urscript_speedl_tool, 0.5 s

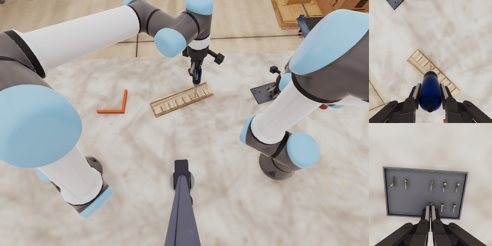R 453 813 525, 0 100 0, 93 0 37, 2. L 50 616 508, 3 100 0, -36 1 -93, 36. Camera 841, 0 91 41, 100 0 0

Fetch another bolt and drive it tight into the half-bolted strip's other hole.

speedl(in_tool([-0.001, 0.000, 0.000, 0.00, 0.00, 0.00]), a=5) # right
rq_move(255) # right
speedl(in_tool([0.000, 0.000, 0.007, 0.00, 0.00, 0.00]), a=5) # left
rq_move(176) # left
